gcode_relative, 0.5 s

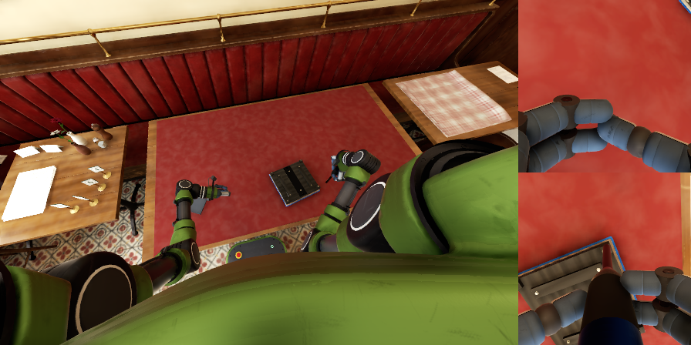R 378 -461 972, 0 0 -100, -100 9 0, 19, tips 0 -18 127, 12 19 130, -12 17 129. L 470 83 822, 27 -59 -76, -64 -70 31, 0, tips 0 4 129, 12 -3 130, -12 -4 131. Base. Camera 94 -14 1737, 43 -10 -90, -23 -97 0

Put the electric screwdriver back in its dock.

T1 G91 G1 X-31.6 Y-96.4 Z19.3 A-0.6 B-0.4 C-15.3 S4.0
T1 M100 (middle) 0.0 0.0 -1.0
T2 G91 G1 X0.1 Y-0.3 Z0.0
